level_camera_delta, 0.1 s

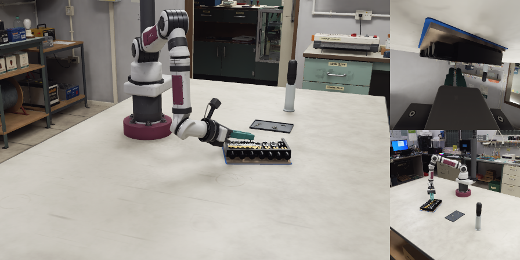R 171 470 1295, 82 28 49, -52 0 86, 6. Camera 532, 0 33 94, 100 -1 0

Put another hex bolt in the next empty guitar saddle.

R484514526500500500494
